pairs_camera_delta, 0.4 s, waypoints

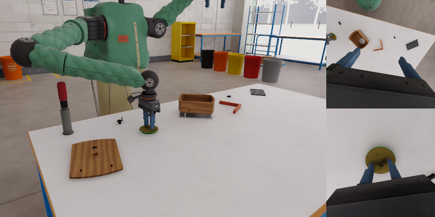R -64 74 1092, -1 94 34, -60 -28 75, 38. L 293 -582 1339, 0 94 34, 83 -19 53, 110. Camera 477, 1 -94 -34

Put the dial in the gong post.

R: position x=+1 y=+6 z=+2 rotation rx=+0.0 ry=-0.7 rz=-0.2 grip=-21 | L: position x=+0 y=+0 z=+0 rotation rx=+0.0 ry=+0.0 rz=-0.1
